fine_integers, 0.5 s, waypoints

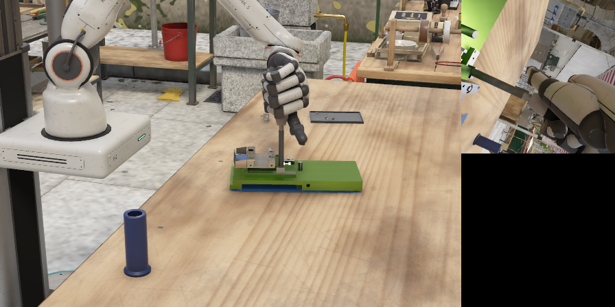R 549 -121 939, -44 -86 -26, 88 -47 3, 0, tips 93 135 113, 31 49 91, 8 49 78, -17 49 73, -40 54 82. Base. Camera 948 -1615 1415, -27 90 -34, 96 29 0
54918,-12071,93897,17917,10511,-13500,0,9303,13504,11284,3095,4883,9138,794,4938,7822,-1662,4888,7257,-4017,5352,8195,0,0,0

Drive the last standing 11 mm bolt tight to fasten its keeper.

54920,-12199,95523,17815,10440,-13636,0,9098,13594,11294,3160,5026,8726,763,5269,7852,-1688,5069,7042,-4019,5395,8065,9,13,0
